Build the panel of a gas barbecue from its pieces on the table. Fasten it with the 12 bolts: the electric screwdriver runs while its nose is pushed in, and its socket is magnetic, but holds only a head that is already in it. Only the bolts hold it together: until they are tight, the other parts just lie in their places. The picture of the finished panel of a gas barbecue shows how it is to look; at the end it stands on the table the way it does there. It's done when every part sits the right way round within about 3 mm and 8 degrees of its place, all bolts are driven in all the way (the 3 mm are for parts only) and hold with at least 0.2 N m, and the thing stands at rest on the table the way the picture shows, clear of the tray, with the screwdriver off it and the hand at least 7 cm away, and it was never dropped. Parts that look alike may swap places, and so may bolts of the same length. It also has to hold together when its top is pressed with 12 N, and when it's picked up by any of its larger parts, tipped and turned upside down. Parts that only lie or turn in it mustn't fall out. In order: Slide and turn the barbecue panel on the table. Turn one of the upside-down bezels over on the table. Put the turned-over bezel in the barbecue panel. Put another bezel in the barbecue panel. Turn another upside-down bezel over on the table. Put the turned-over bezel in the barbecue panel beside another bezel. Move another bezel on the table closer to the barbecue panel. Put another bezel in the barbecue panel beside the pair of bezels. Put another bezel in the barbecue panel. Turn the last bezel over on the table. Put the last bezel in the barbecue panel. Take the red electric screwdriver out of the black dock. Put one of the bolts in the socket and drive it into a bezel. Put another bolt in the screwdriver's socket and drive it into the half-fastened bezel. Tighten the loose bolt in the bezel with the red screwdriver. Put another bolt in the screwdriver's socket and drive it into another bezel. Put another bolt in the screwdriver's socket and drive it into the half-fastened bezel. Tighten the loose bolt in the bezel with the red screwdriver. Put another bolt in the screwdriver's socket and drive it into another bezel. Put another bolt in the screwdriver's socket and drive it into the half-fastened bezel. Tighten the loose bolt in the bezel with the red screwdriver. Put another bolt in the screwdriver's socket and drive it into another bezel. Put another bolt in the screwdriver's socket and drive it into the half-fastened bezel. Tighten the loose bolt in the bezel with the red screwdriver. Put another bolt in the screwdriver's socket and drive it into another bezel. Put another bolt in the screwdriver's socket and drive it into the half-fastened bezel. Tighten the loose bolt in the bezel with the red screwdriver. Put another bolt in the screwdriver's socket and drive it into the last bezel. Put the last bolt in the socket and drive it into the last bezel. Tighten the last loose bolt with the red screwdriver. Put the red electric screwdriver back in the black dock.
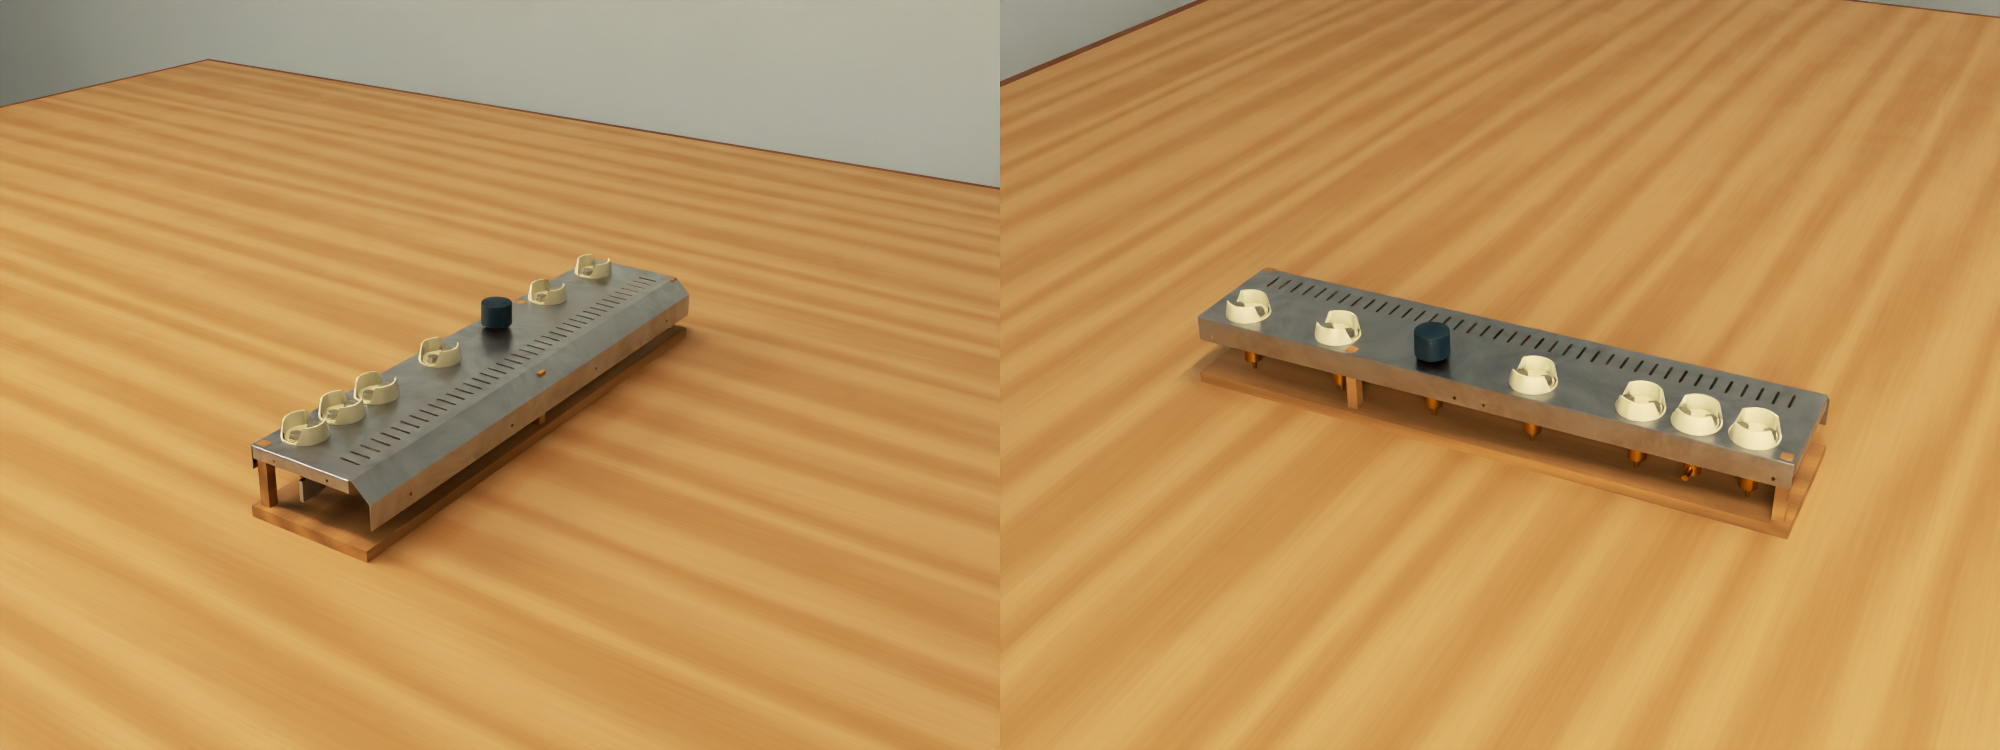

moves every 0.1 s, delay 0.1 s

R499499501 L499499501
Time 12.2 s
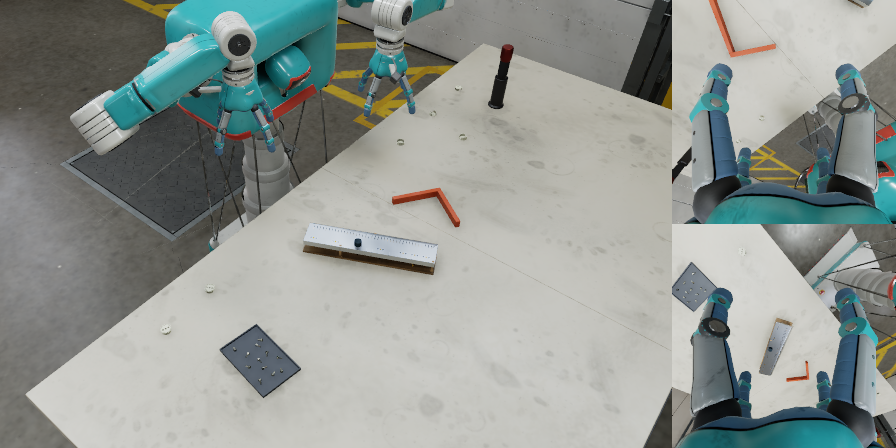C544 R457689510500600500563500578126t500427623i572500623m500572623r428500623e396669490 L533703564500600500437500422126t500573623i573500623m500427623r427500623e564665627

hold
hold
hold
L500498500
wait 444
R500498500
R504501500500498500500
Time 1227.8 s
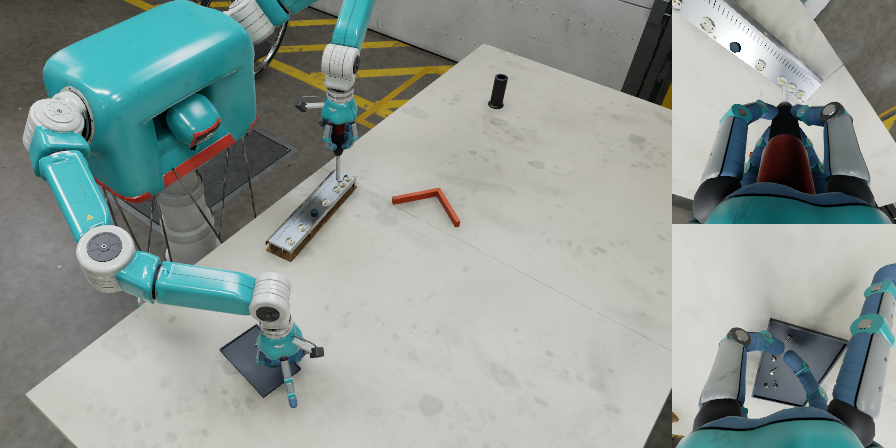C544 R479767424506600502403507477004t500491611i596500608m500509611r405500609e405702434 L505725551498600500422499562022t500519621i518500621m500483621r482500621e519636612

Lt499479488i471504479m495527481r533504477
Lt499479488i471504479m495527481r533504477
Lt499479488i471504479m495527481r533504477
Lt499479487i471504479m495527481r533504476
Lt499479487i471504479m495527481r533504476
Lt499479488i471504479m495527481r533504477
Lt499479488i471504479m495527481r533504477
Lt499479488i471504479m495527481r533504477
Lt499479487i471504479m495527481r533504476
Lt499479487i471504479m495527481r533504476
Lt499479488i471504479m495527481r533504477
Lt499479488i471504479m495527481r533504477
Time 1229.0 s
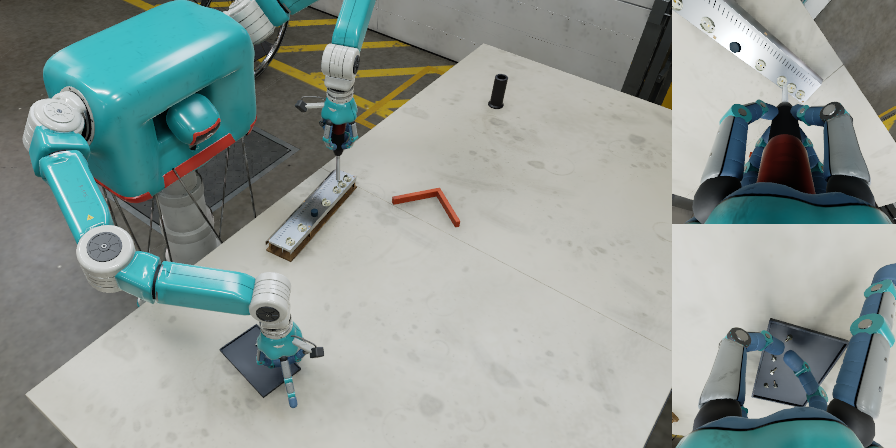C544 R479767424506600502403507477004t500491611i596500608m500509611r405500609e405702434 L505725551498600500422499562022t500519621i518500621m500483621r482500621e519636612

Lt499479488i471504479m495527481r533504477
Lt499479488i471504479m495527481r533504477
Lt499479487i471504478m495527481r533504476
Lt499479487i471504478m495527481r533504476
Lt499479488i471504479m495527481r533504477
Lt499479488i471504479m495527481r533504477
Lt499479488i471504479m495527481r533504477
Lt499479487i471504479m495527481r533504476
Lt499479487i471504479m495527481r533504476
Lt499479488i471504479m495527481r533504477
Lt499479488i471504479m495527481r532504477
Li471504479m495527481r533504477
Lt499479487i471504478m495527481r533504476
Lt499479487i471504478m495527481r533504476
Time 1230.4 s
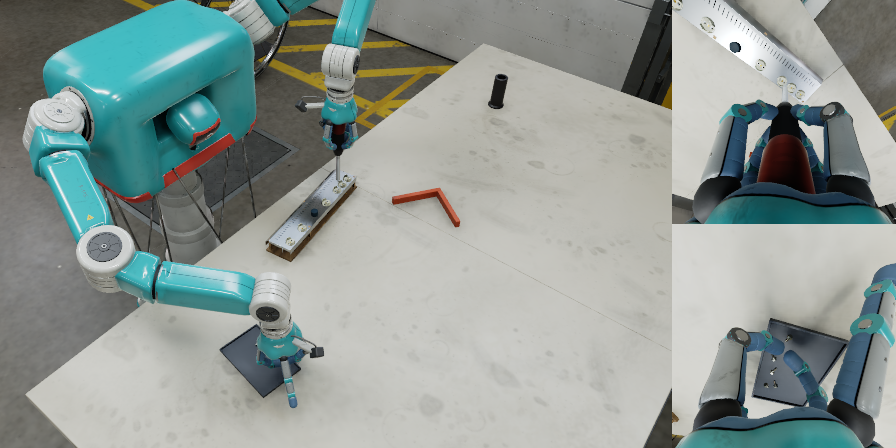C544 R479767424506600502403507477004t500491611i596500608m500509611r405500609e405702434 L505725551498600500422499562022t500519621i518500621m500483621r482500621e519636612

Lt499479487i471504479m495527481r533504477
Lt499479487i471504479m495527481r532504477
Lt499479488i471504479m495527481r533504477
Lt499479488i471504479m495527481r533504477
Lt499479488i471504479m495527481r533504477
Li471504479m495527481r533504477
Lt499479487i471504478m495527481r533504476
L499500501t499479487i471504478m495527481r533504476
L499503501t499479487i471504479m495527481r533504477
L499504501499500500500t499479487i471504479m495527481r532504477
L500504500t499479488i471504479m495527481r533504477
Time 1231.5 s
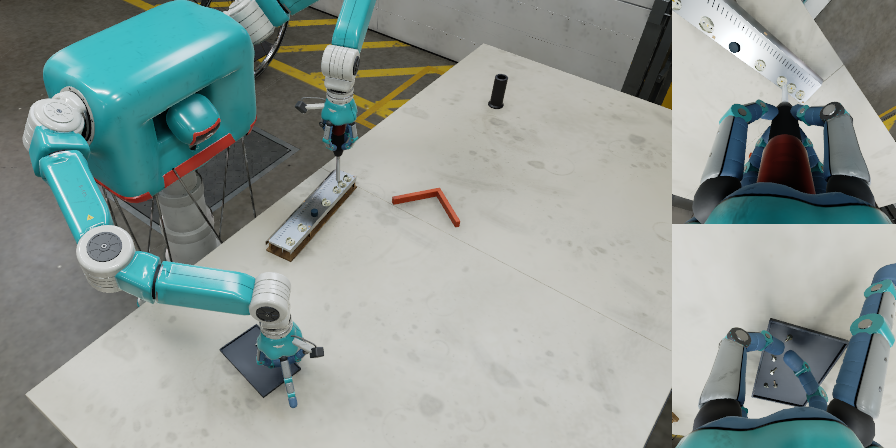C544 R479767424506600502403507477004t500491611i596500608m500509611r405500609e405701434 L505727551499600500422499562022t500519621i518500621m500483621r482500621e519636612

L500503501t499479488i471504479m495527481r533504477
L500503501i471504479m495527481r533504477
L500504501499500501500t499479487i471504479m495527481r533504477
L500503501t499479487i471504479m495527481r533504477
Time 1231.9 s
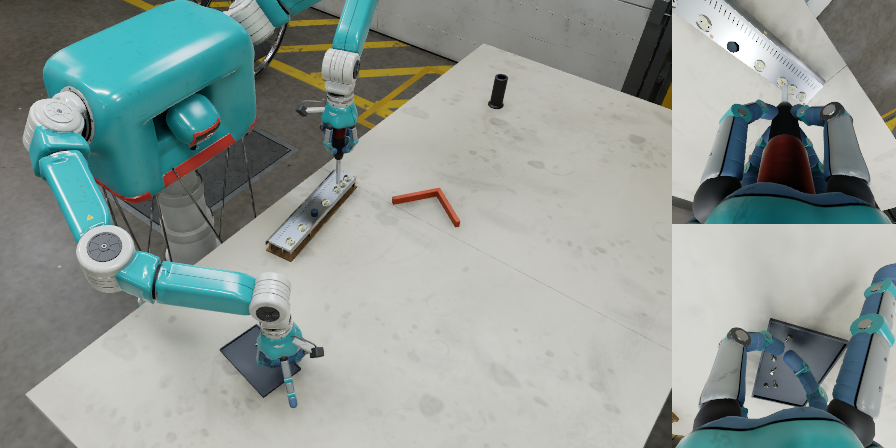C544 R479767424506600502403507477004t500491611i596500608m500509611r405500609e405701434 L505729551498600499422499562022t500519621i518500621m500483621r482500621e520637612

Li471504479m496527481r533504477
Li471504479m496527481r533504477
Lt499479488i471504479m496527481r533504477
L499498501t499479488i471504479m496527481r533504477
Lt499479487i471504479m496527481r533504477
Lt499479487i471504479m496527481r533504477
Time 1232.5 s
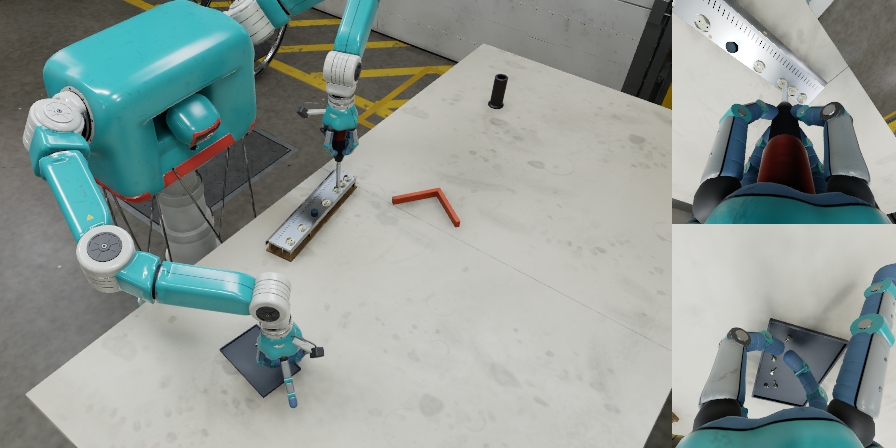C544 R479767424506600502403507477004t500491611i596500608m500509611r405500609e405701434 L505730551498600498422499562022t500519621i518500621m500483621r482500621e520638612

Lt499479487i471504479m496527481r533504477
Li471504479m496527481r533504477
Li471504479m496527481r533504477
Li471504479m496527481r533504477
Li471504479m496527481r533504477
Li471504479m496527481r533504477
Li471504479m496527481r533504477
Li471504479m496527481r533504477
Li471504479m496527481r533504477
Li471504479m496527481r532504477
Li470504479m496527481r532504477
Li471504479m496527481r532504477
Li471504479m496527481r533504477
Li471504479m496527481r533504477
Li470504479m496527481r532504477
Li470504479m496527481r532504477
Li470504479m496527481r532504477
Li471505479m496527481r532504477
Li471505479m496527481r532504477
Li470505479m496527481r532504477
Li470505479m496527481r532504477
Li470505479m496527481r532504477
Li470505479m496527481r532504477
Li470505479m496527481r532504477
Li470505479m496527481r532504477
Li470505479m496527481r532504477
Li470505479m496527481r532504477
Li470505479m496527481r532504477
Li470505479m496527481r532504477
Li470505479m496527481r532504477
Li470505479m496527481r532504477
Li470505479m496527481r532504477
Li470505479m496527481r532504477
Li470505479m496527481r532504477
Li470505479m496527481r532504477
Li470505479m496527481r532504477
Li470505479m496527481r532504477
Li470505479m496527481r532504477
Li470505479m496527481r532504477
Lt499479487i470505478m496527481r532504477
Lt499479487i470505478m496527481r532504477
Li470505479m496527481r532504477
Li470505479m496527481r532504477
Li470505479m496527481r532504477
Lt499479487i470505478m496527481r532504477
Lt499479487i470505478m496527481r532504477
Lt499479487i470505478m496527481r532504477
Li470505479m496527481r532504477
L500499500i470505479m496527481r532504477
L500501500t499479487i470505478m496527481r532504477
L500502500t499479487i470505478m496527481r532504477e499499494
L500502500t499479487i470505478m496527481r532504477
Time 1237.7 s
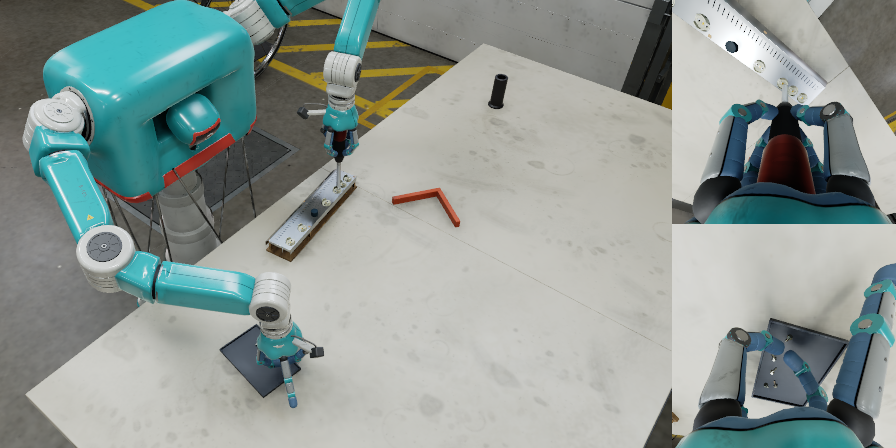C544 R479767424506600502403507477004t500491611i596500608m500509611r405500609e405701434 L506731551498600498422499562022t500519621i518500621m500483621r482500621e521639612

R499499500 L499500500t499479487i470505478m496527481r532504477
L499500501t499479487i470505478m496527481r532504477
L499500501t499479487i470505478m496527481r532504477
L499500501t499479487i470505478m496527481r532504477
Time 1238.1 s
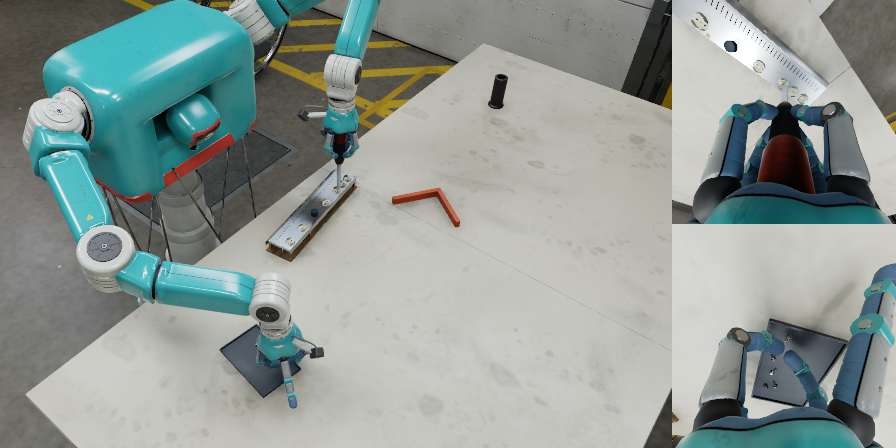C544 R479768424506600502403507477004t500491611i596500608m500509611r405500609e405702434 L506732551498600498422499562022t500519621i518500621m500483621r482500621e521638611

Li470505479m496527481r532504477
Lt499479487i470505478m496527481r532504477
Lt499479487i470505478m496527481r532504477
Lt499479487i470505478m496527481r532504477
Lt499479487i470505478m496527481r532504477
Lt499479487i470505478m496527481r532504477
Lt499479487i470505478m496527481r532504477
Lt499479487i470505478m496527481r532504477
Lt499479487i470505478m496527481r532504477
Lt499479487i470505478m496527481r532504477
Lt499479487i470505478m496527481r532504477
Lt499479487i470505478m496527481r532504477
Lt499479487i470505478m496527481r532504477
Lt499479487i470505478m496527481r532504477
Lt499479487i470505478m496527481r532504477
Lt499479487i470505478m496527481r532504477
Lt499479487i470505478m496527481r532504477
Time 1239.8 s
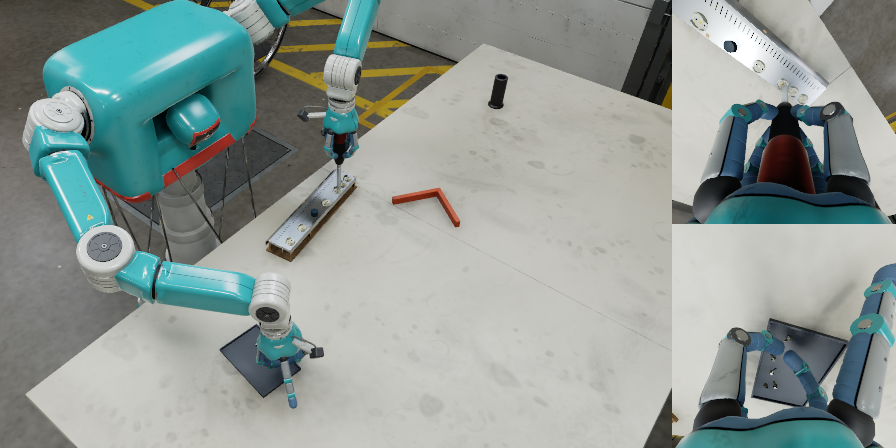C544 R479768424506600502403507477004t500491611i596500608m500509611r405500609e405702434 L506732551498600498422499562022t500519621i518500621m500483621r482500621e521638611

Lt499479487i470505478m496527481r532504477
Lt499479487i470505478m496527481r532504477
Lt499479487i470505478m496527481r532504477
Lt499479487i470505478m496527481r532504477
Lt499479487i470505478m496527481r532504477
Lt499479487i470505478m496527481r532504477
Lt499479487i470505478m496528481r532504477
Lt499479487i470505478m496528481r532504477
Lt499479487i470505478m496527481r532504477
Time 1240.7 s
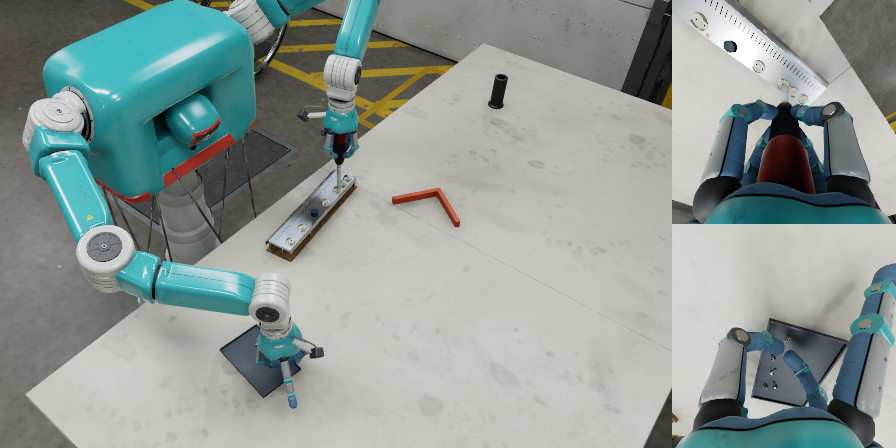C544 R479768424506600502403507477004t500491611i596500608m500509611r405500609e405702434 L506732551498600498422499562022t500519621i518500621m500483621r482500621e521638611

Lt499479487i470505478m496527481r532504477
Lt499479487i470505478m496528481r532504477
Lt499479487i470505478m496528481r532504477
Lt499479487i470505478m496528481r532504477
Lt499479487i470505478m496527481r532504477
Lt499479487i470505478m496528481r532504477
Lt499479487i470505478m496528481r532504477
Lt499479487i470505478m496528481r532504477
Lt499479488i470505479m496528481r532504478
Lt499479488i470505479m496528481r532504478
Lt499479487i470505478m496528481r532504477
Lt499479487i470505478m496528481r532504477
Lt499479487i470505478m496528481r532504477
Lt499479488i470505479m496528481r532504478
Lt499479488i470505479m496528481r532504478
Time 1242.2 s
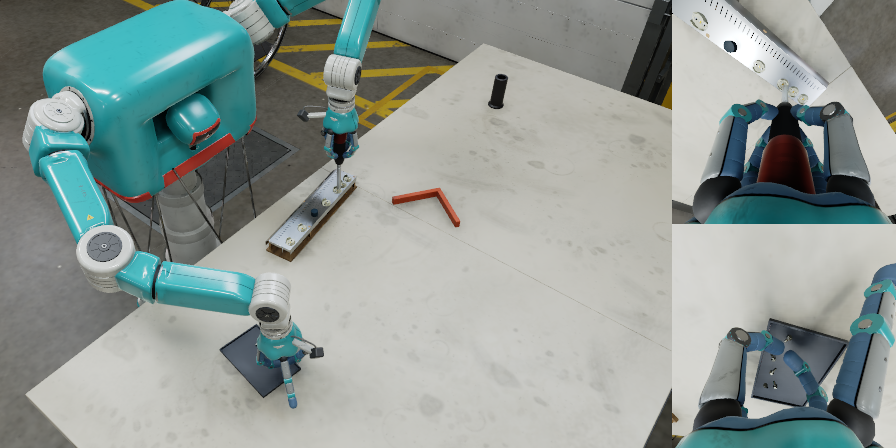C544 R479768424506600502403507477004t500491611i596500608m500509611r405500609e405702434 L506732551498600498422499562022t500519621i518500621m500483621r482500621e521638611

Lt499479487i470505478m496528480r532504477
Lt499479487i470505478m496528481r532504477
Lt499479487i470505478m496528481r532504477
Lt499479488i470505479m496528481r532504478
Lt499479488i470505479m496528481r532504478
Lt499479487i470505478m496528480r532504477
L497499502t499479487i470505478m496528480r532504477
L497498503i470505479m496528481r532504478
Lt499479488i470505479m496528481r532504478
L498498501t499479487i470505478m496528481r532504477
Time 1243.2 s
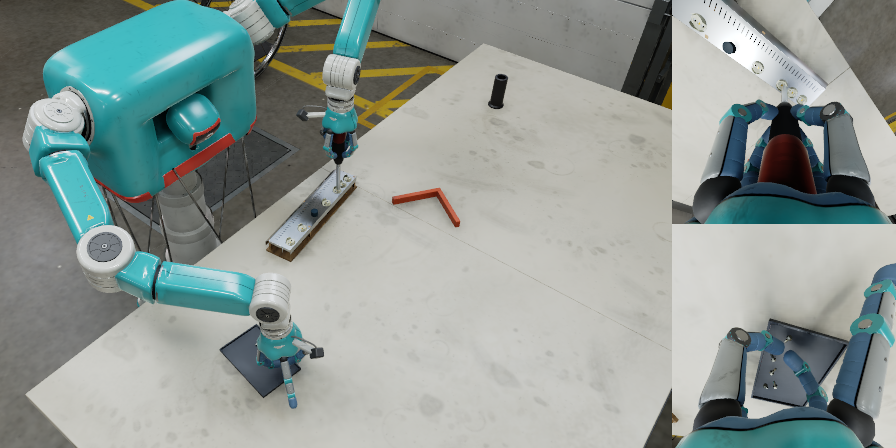C544 R479768424506600502403507477004t500491611i596500608m500509611r405500609e405702434 L505732552498600498422499562022t500519621i518500621m500483621r482500621e521638611

L498498501501500500500t499479487i470505478m496528481r532504477
L499498500t499479487i470505478m496528481r532504477
L501499499t499479487i470505478m496528481r532504477
L501499500t499479487i470505478m496527481r532504477
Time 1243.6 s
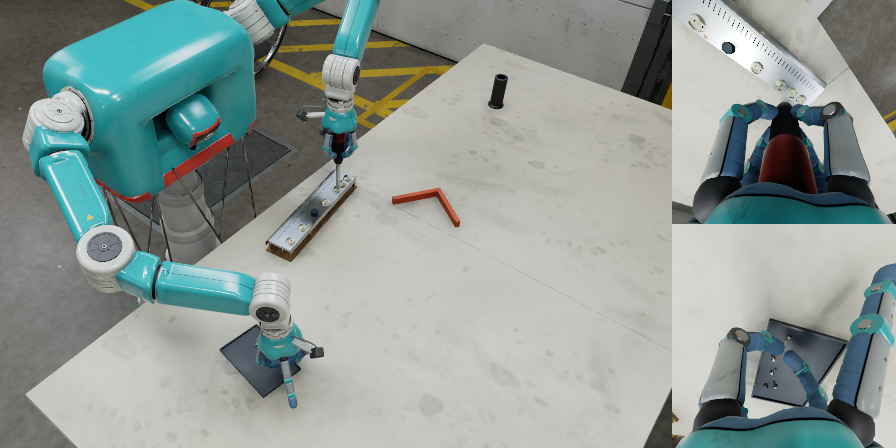C544 R479768424506600502403507477004t500491611i596500608m500509611r405500609e405701434 L505732551498600499422499562022t500519621i518500621m500483621r482500621e521638610

Lt499479487i470505478m496527481r532505477
Lt499479487i470505478m496527481r532505477
Lt499479487i470505478m496527481r532505477
Lt499479487i470505478m496527481r532505477
Lt499479487i470505478m496527481r532505477
Lt499479487i470505478m496527481r532505477
Lt499479487i470505478m496527481r532505477
Lt499479487i470505478m496527481r532505477
Lt499479487i470505478m496527481r532505477
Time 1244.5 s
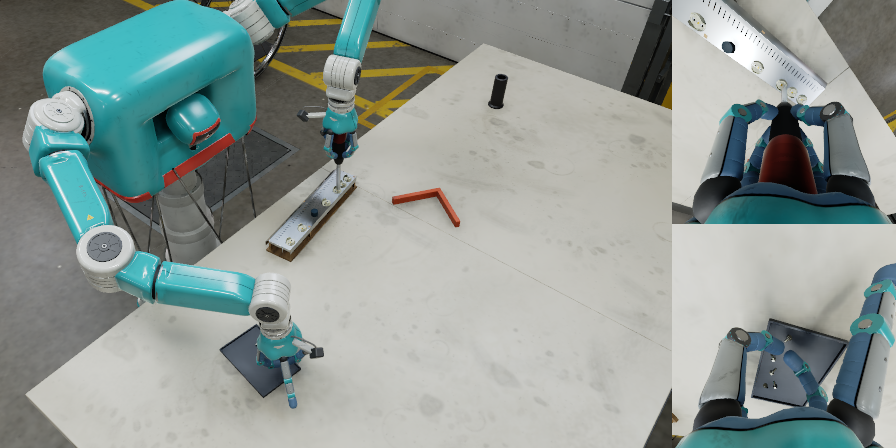C544 R479768424506600502403507477004t500491611i596500608m500509611r405500609e405702434 L506733551497600499422499562022t500519621i518500621m500483621r482500621e521638610

Lt499479487i470505478m496527481r532505477
Lt499479487i470505478m496527481r532505477
Lt499479487i470505478m496527481r532505477
Lt499479487i470505478m496527481r532505477
Lt499479487i470505478m496527481r532505477
Lt499479487i470505478m496527481r532505477
Lt499479487i470505478m496527481r532505477
Lt499479487i470505478m496527481r532505477
Lt499479487i470505478m496527481r532505477
Lt499479487i470505478m496527481r532505477
Lt499479487i470505478m496527481r532505477
Lt499479487i470505478m496527481r532505477
Lt499479487i470505478m496527481r532505477
Lt499479487i470505478m496527481r532505477
Lt499479487i470505478m496527481r532505477
Lt499479487i470505478m496527481r532505477
Lt499479487i470505478m496527481r532505477
Lt499479487i470505478m496527481r532505477
Lt499479487i470505478m496527481r532505477
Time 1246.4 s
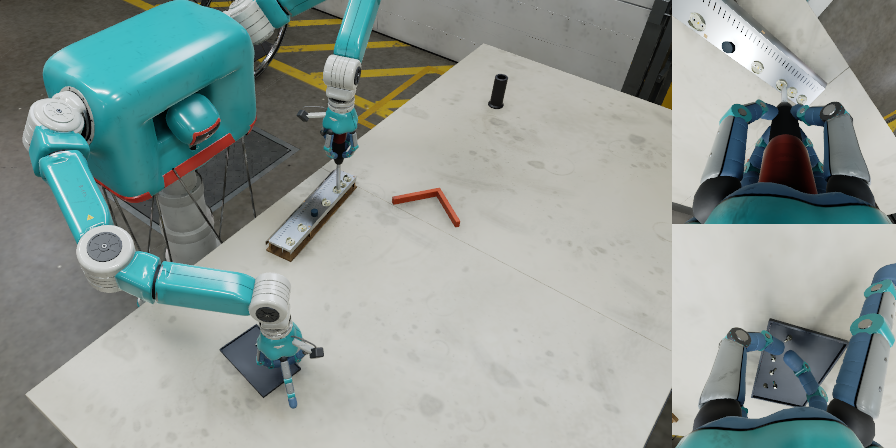C544 R479768424506600502403507477004t500491611i596500608m500509611r405500609e405702434 L506733551498600499422499562022t500519621i518500621m500483621r482500621e521638610

Lt499479487i470505478m496527481r532505477
Lt499479487i470505478m496527481r532505477
Lt499479487i470505478m496527481r532505477
Lt499479487i470505478m496527481r532505477
Lt499479487i470505478m496527481r532505477
Lt499479487i470505478m496527481r532505477
Lt499479487i470505478m496527481r532505477
Lt499479487i470505478m496527481r532505477
Lt499479487i470505478m496527481r532505477
Lt499479487i470505478m496527481r532505477
Lt499479487i470505478m496527481r532505477
Lt499479487i470505478m496527481r532505477
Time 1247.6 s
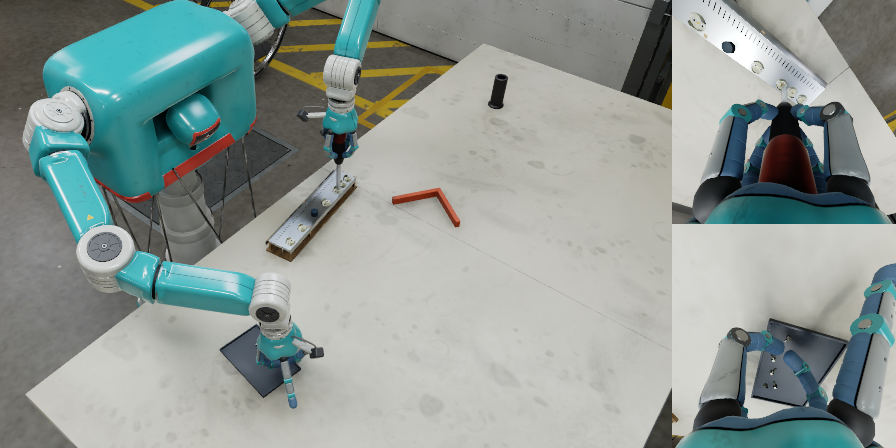C544 R479768424506600502403507477004t500491611i596500608m500509611r405500609e405702434 L506733551498600499422499562022t500519621i518500621m500483621r482500621e521638610

Lt499479487i470505478m496527481r532505477
Lt499479487i470505478m496527481r532505477
Lt499479487i470505478m496527481r532505477
Lt499479487i470505478m496527481r532505477
Lt499479487i470505478m496527481r532505477
Lt499479487i470505478m496527481r532505477
L499501501t499479487i470505478m496527481r532505477
L499502501t499479487i470505478m496527481r532505477
L500503501t499479487i470505478m496527481r532505477
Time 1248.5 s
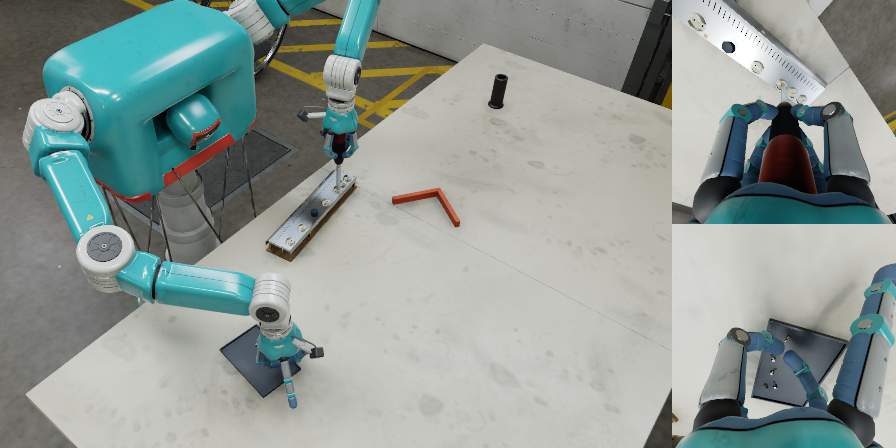C544 R479768424506600502403507477004t500491611i596500608m500509611r405500609e405702434 L505733551498600499422499562022t500519621i518500621m500483621r482500621e521638610

L500503501t499479487i470505478m496527481r532505477
Lt499479487i470505478m496527481r532505477
Lt499479487i470505478m496527481r532505477
L500502500t499479487i470505478m496527481r532505477
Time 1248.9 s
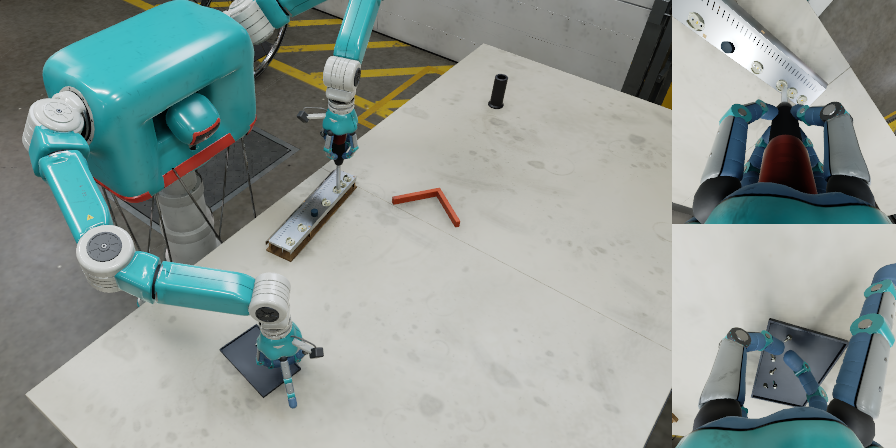C544 R479768424507600502403507477004t500491611i596500608m500509611r405500609e405702434 L505733551498600499422499562022t500519621i518500621m500483620r482500621e521639610

Lt499479487i470505478m496527481r532505477
Lt499479487i470505478m496527481r532505477
Lt499478487i470505479m496527482r532505478
L500502501t499478487i470505478m496527481r532505477
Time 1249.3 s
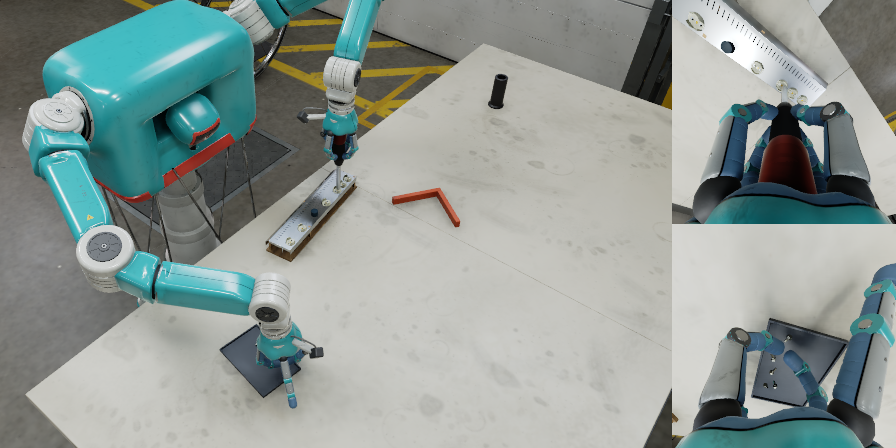C544 R479768424507600502403507477004t500491611i596500608m500509611r405500609e405702434 L506734551498600499422499562022t500519621i518500621m500483620r482500621e521639610

Lt499479487i470505478m496527481r532505477
Lt499479488i470505479m496527482r532505478
L500502501t499479487i470505478m496527481r532505477
Lt499478487i470505479m496527482r532505477
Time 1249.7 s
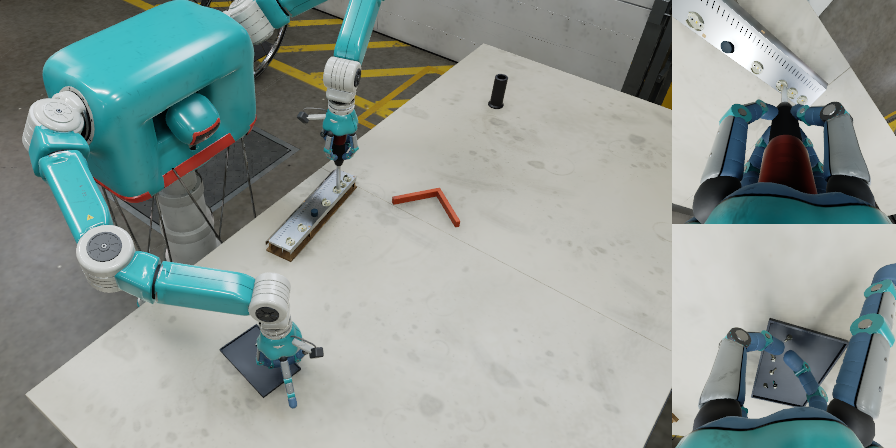C544 R479768424507600502403507477004t500491611i596500608m500509611r405500609e405702434 L506734551498600499422499562022t500519621i518500621m500483620r482500621e521639610

L499502501t499478487i470505479m496527482r532505477
Lt499479487i470505478m496527481r532505477
Lt499479487i470505478m496527481r532505477
Lt499478487i470505479m496527482r532505478
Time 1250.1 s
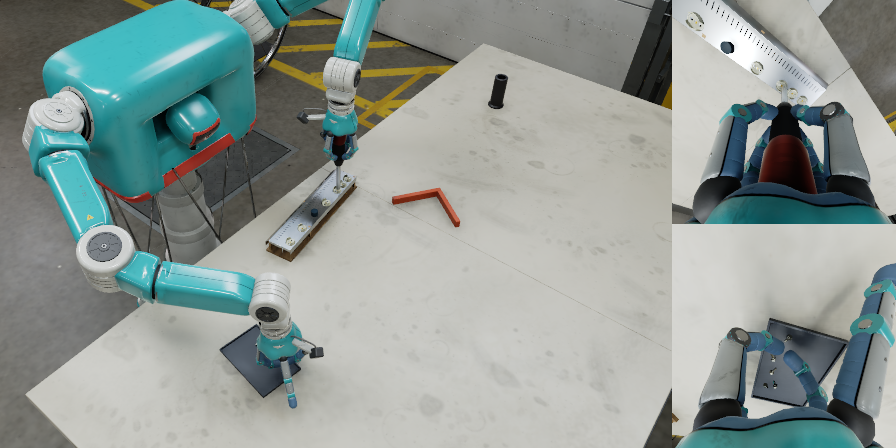C544 R479768424507600502403507477004t500491611i596500608m500509611r405500609e405702434 L505734551498600499422499562022t500519621i518500621m500483620r482500621e521639610

Lt499478487i470505479m496527482r532505478
Lt499478487i470505479m496527482r532505477
Lt499479487i470505479m496527482r532505477
Lt499479487i470505479m496527482r532505477
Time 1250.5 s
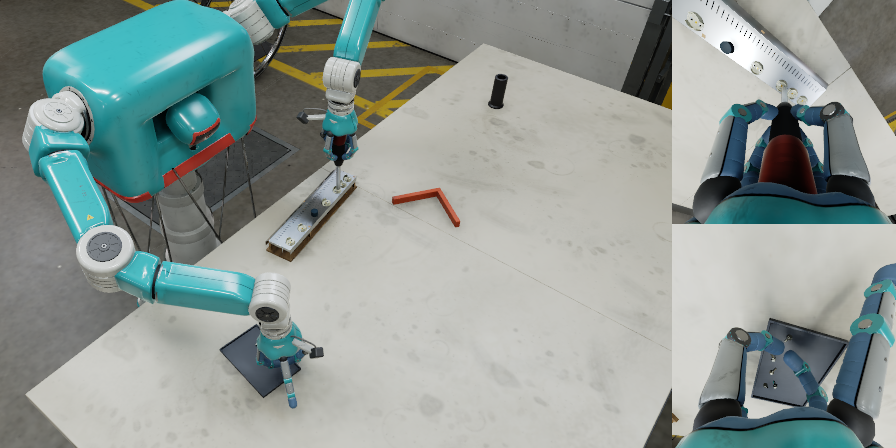C544 R479768424507600502403507477004t500491611i596500608m500509611r405500609e405702434 L505734551498600499422499562022t500519621i518500621m500483620r482500621e521639610

Lt499478487i470505479m496527482r532505477
Lt499478487i470505479m496527482r532505477
L500502501t499478487i470505479m496527482r532505477
Lt499478487i470505479m496527482r532505477
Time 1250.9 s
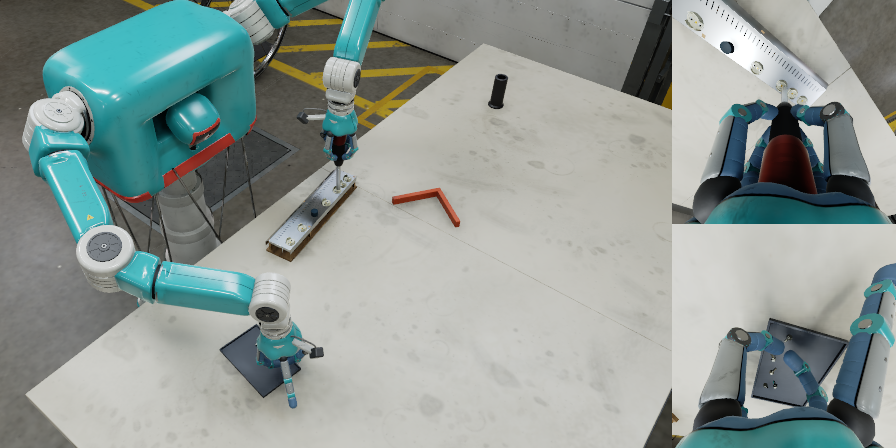C544 R479768424507600502403507477004t500491611i596500608m500509611r405500609e405702434 L505734551498600499422499562022t500519621i518500621m500483620r482500621e521639610

Lt499479487i470505479m496527482r532505477
Lt499480488i470505479m496527482r532505478
Lt499479488i470505479m496527482r532505478
Lt499478487i470505479m496527482r532505478
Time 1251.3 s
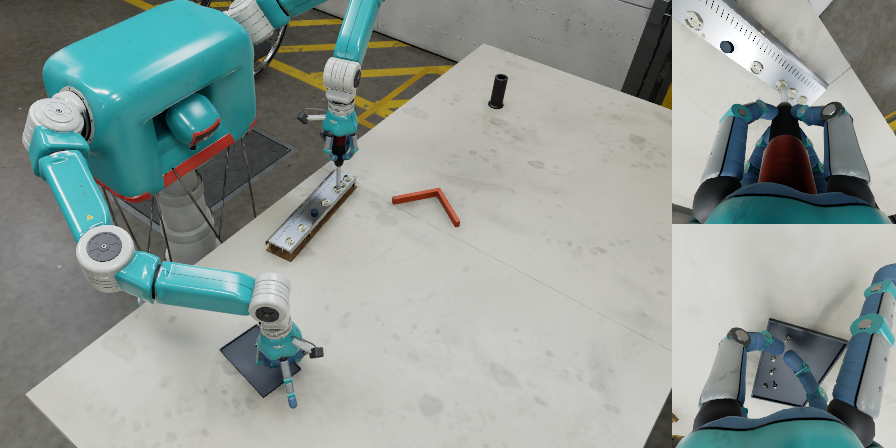C544 R479768424507600502403507477004t500491611i596500608m500509611r405500609e405702434 L506734551498600499422499562022t500519621i518500621m500483620r482500621e521639610

Lt499478487i470505479m496527482r532505478
Li470505479m496527482r532505478
Lt499479488i470505479m496527482r532505478
Lt499479487i470505479m496527482r532505477
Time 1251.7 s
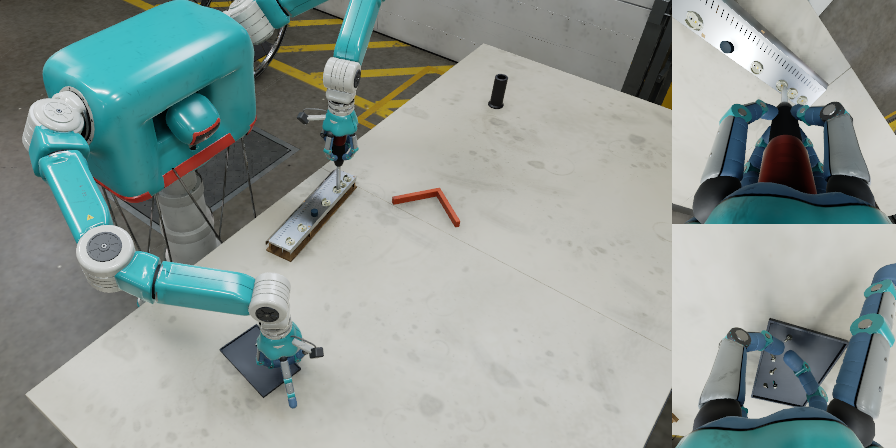C544 R479768424507600502403507477004t500491611i596500608m500509611r405500609e405702434 L506734551498600499422499562022t500519621i518500621m500483621r482500621e521639610

Lt499479488i470505479m496527482r531505479
Lt499478487i470505479m496527482r532505478
Lt499478487i470505479m496527482r532505477
Lt499479487i470505479m496527482r532505477
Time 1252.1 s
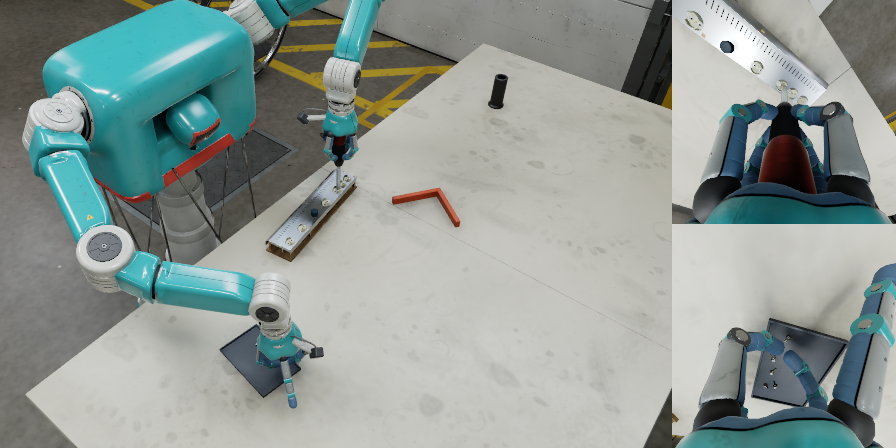C544 R479768424507600502403507477004t500491611i596500608m500509611r405500609e405702434 L506734551498600499422499562022t500519621i518500621m500483621r482500621e521639610

Li470505479m496527482r532505478
Lt499479487i470505479m496527482r532505478
Lt499478487i471505479m496527482r532505477
Lt499478487i471505479m496527482r532505477
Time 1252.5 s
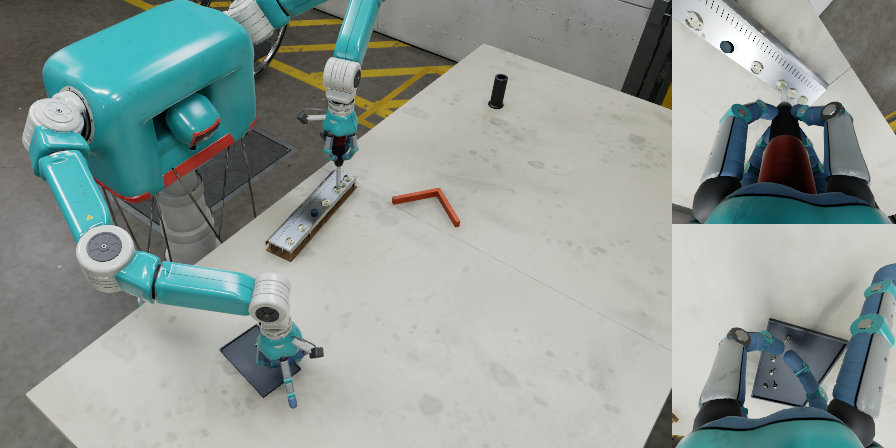C544 R479768424507600502403507477004t500491611i596500608m500509611r405500609e405702434 L506734551498600499422499562022t500519621i518500621m500483621r482500621e521639610

Lt499479487i470505479m496527482r532505477
Lt499479487i470505479m496527482r532505477
Lt499479487i471505479m496527482r532505478
Lt499478487i471505479m496527482r532505478
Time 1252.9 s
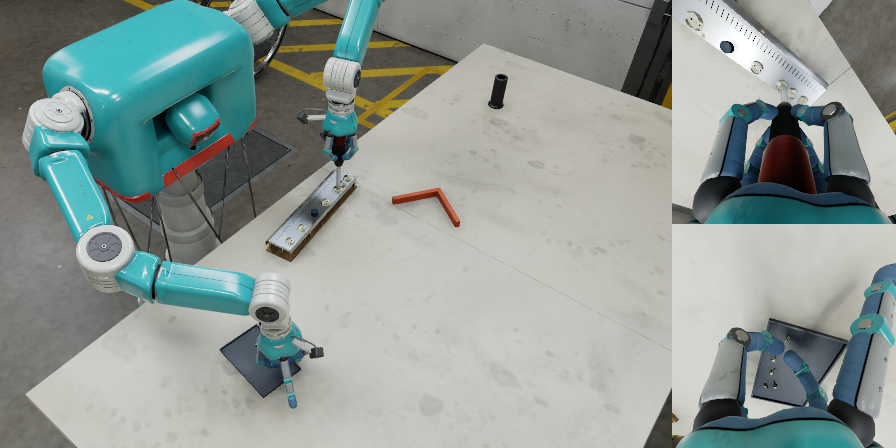C544 R479768424507600502403507477004t500491611i596500608m500509611r405500609e405702434 L506734551498600499422499562022t500519621i518500621m500483621r482500621e521639610

Lt499478487i471505479m496527482r532505477
Lt499479487i471505479m496527482r532505477
Lt499479487i471505479m496527482r532505477
Li471505479m496527482r532505477
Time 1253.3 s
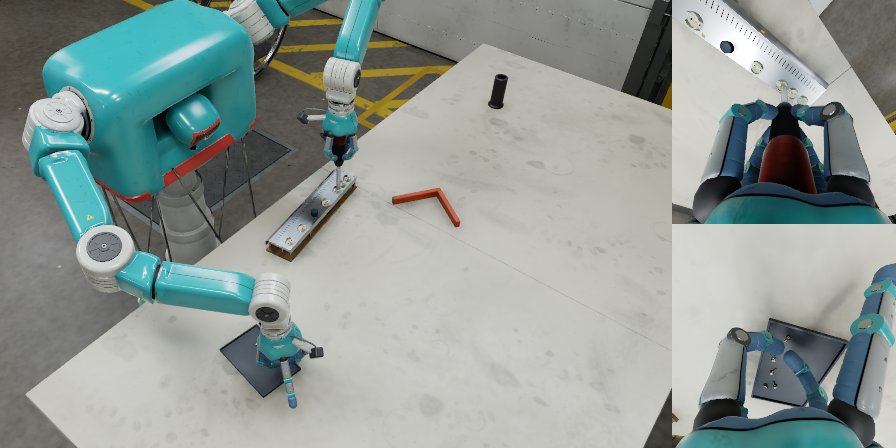C544 R479768424507600502403507477004t500491611i596500608m500509611r405500609e405702434 L506734551498600499422499562022t500519621i518500621m500483621r482500621e521639610

Lt499478487i471505479m496527482r532505477
Lt499478487i471505479m496527482r532505477
Lt499479487i471505479m496527482r532505477
Lt499479487i471505479m496527482r532505477
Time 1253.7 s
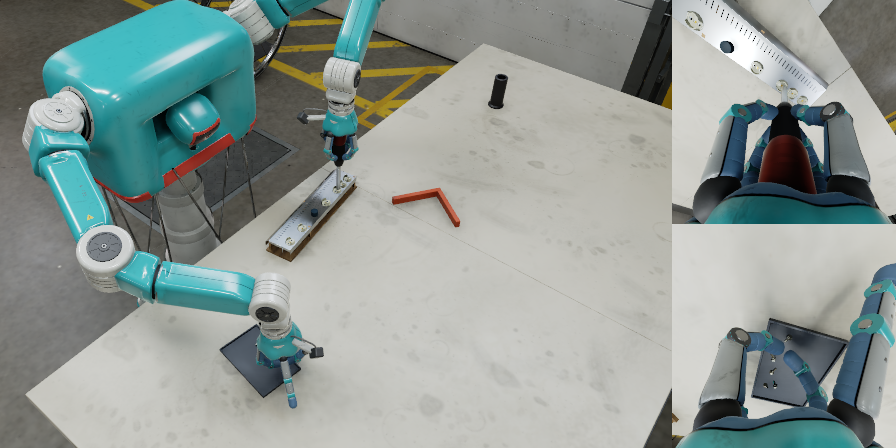C544 R479768424507600502403507477004t500491611i596500608m500509611r405500609e405702434 L506734551498600499422499562022t500519621i518500621m500483621r482500621e521639610

Lt499478487i471505479m496527482r532505477
Lt499478487i471505479m496527482r532505477
Lt499479487i471505479m496527482r532505477
Lt499479487i471505479m496527482r532505477
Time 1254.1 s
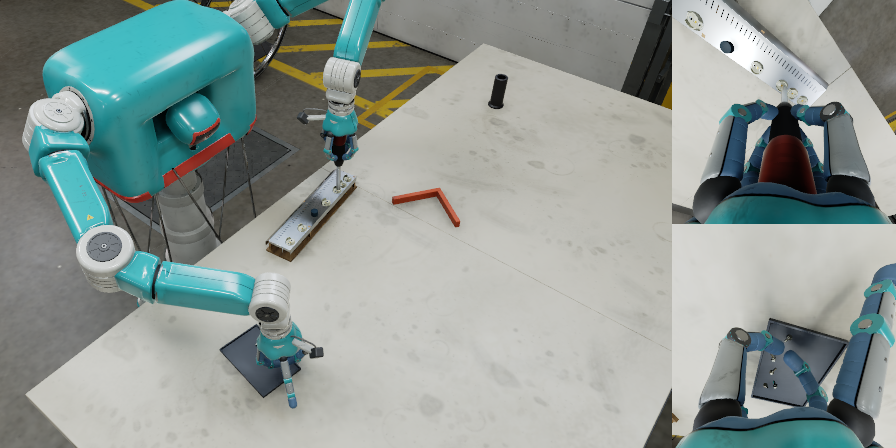C544 R479768424507600502403507477004t500491611i596500608m500509611r405500609e405702434 L506734551498600499422499562022t500519621i518500621m500483621r482500621e521639610

Lt499478487i471505479m496527482r532505477
Lt499478487i471505479m496527482r532505477
Lt499479487i471505479m496527482r532505477
Lt499479487i471505479m496527482r532505477
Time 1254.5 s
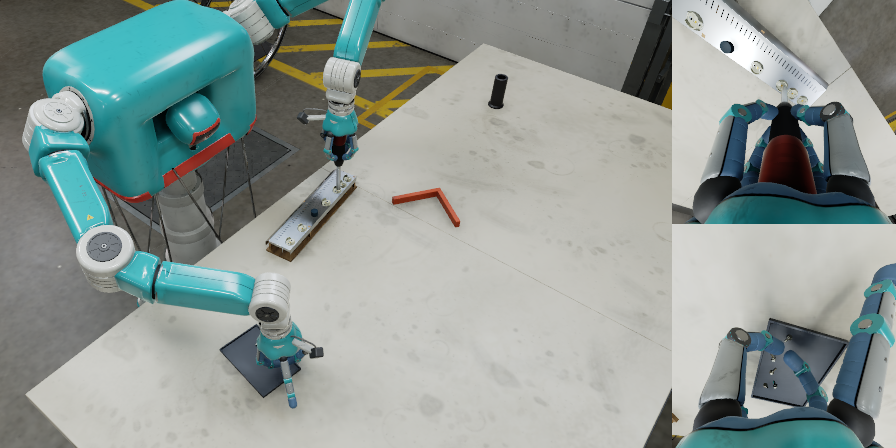C544 R479768424507600502403507477004t500491611i596500608m500509611r405500609e405702434 L506734551498600499422499562022t500519621i518500621m500483621r482500621e521639610

Lt499478487i471505479m496527482r532505477
Lt499478487i471505479m496527482r532505477
Li471505479m496527482r532505477
Lt499479487i471505479m496527482r532505477
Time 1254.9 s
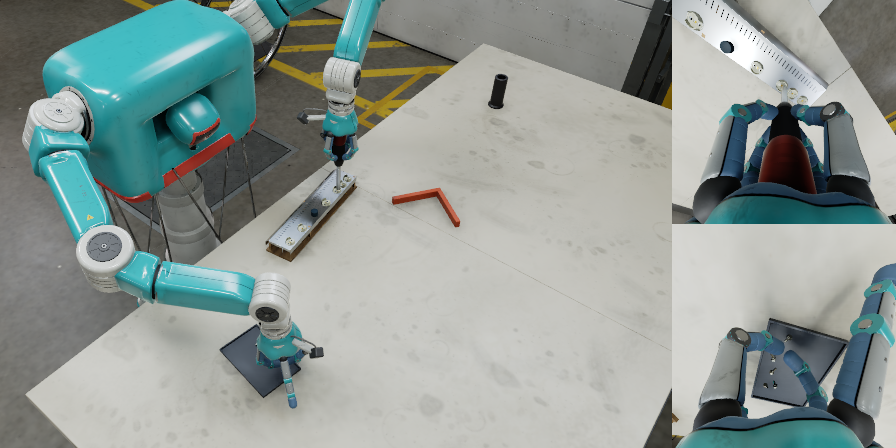C544 R479768424507600502403507477004t500491611i596500608m500509611r405500609e405702434 L506734551498600499422499562022t500519621i518500621m500483621r482500621e521639610

Lt499479487i471505479m496527482r532505477
Lt499478487i471505479m496526482r532505477
Lt499478487i471505479m496526482r532505477
Lt499478487i471505479m496526482r532505477
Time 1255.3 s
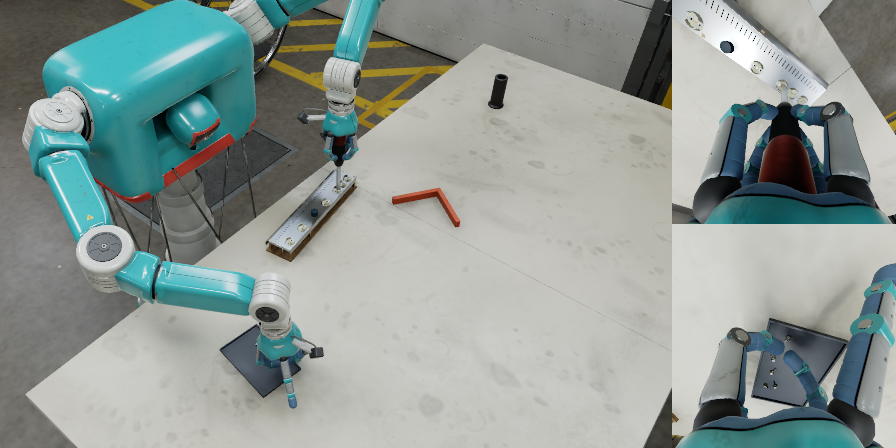C544 R479768424507600502403507477004t500491611i596500608m500509611r405500609e405702434 L506734551498600499422499562022t500519621i518500621m500483621r482500621e521639610

Lt499478487i471505479m496527482r532505477
Lt499478487i471505479m496527482r532505477
Lt499478487i471505479m496527482r532505477
Lt499478487i471505479m496527482r532505477
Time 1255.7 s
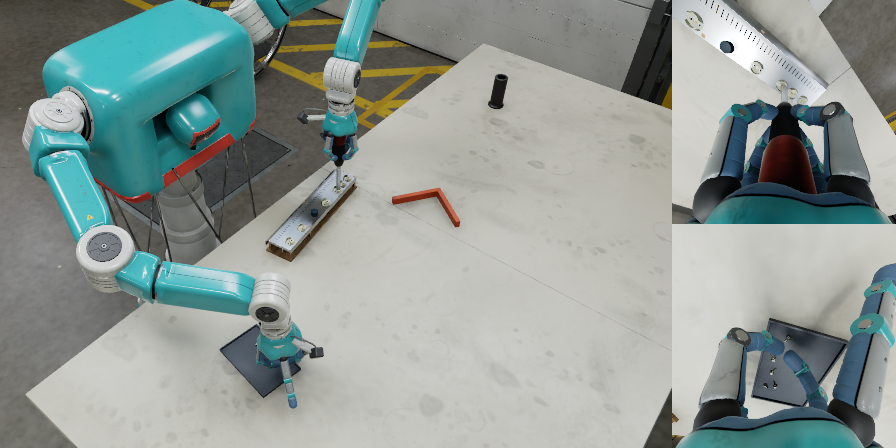C544 R479768424507600502403507477004t500491611i596500608m500509611r405500609e405702434 L506734551498600499422499562022t500519621i518500621m500483621r482500621e521639610

Lt499478487i471505479m496527482r532505477
Lt499478487i471505479m496527482r532505477
Lt499478487i471505479m496526482r532505477
Lt499478487i471505479m496526482r532505477
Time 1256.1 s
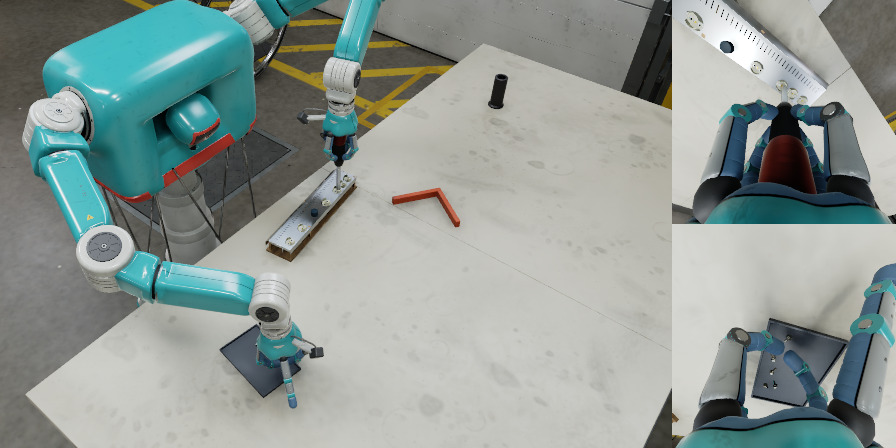C544 R479768424507600502403507477004t500491611i596500608m500509611r405500609e405702434 L506734551498600499422499562022t500519621i518500621m500483621r482500621e521639610

Lt499478487i471505479m496526482r532505477
Li471505479m496526482r532505477
L499500500i471505479m496526482r532505477
L498499499502500499500i471505479m496526482r532505477
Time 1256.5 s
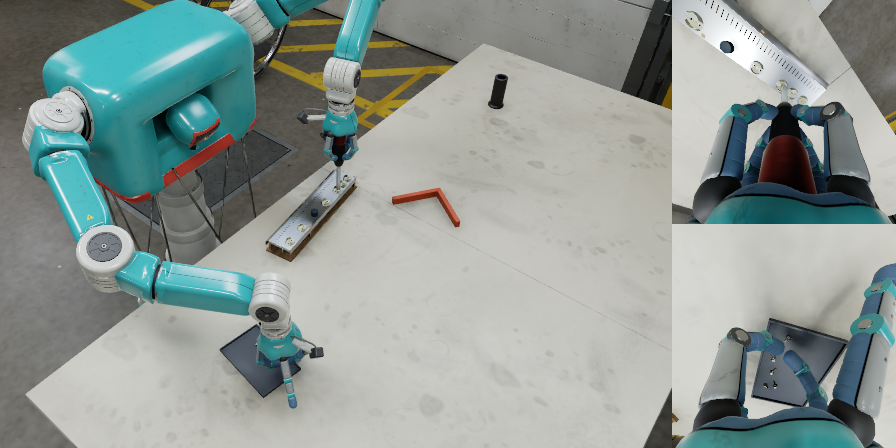C544 R479768424507600502403507477004t500491611i596500608m500509611r405500609e405702434 L506734551498600499422499562022t500519621i518500621m500483621r482500621e521639610

L496499496505500497500i471505479m496527482r532505478
L494499492507500495500t499478486i471505479m496527482r532505477
L492501489510500494500t499478486i471505479m496527482r532505477
L491502488512500493500t499478487i471505480m496526483r532505478
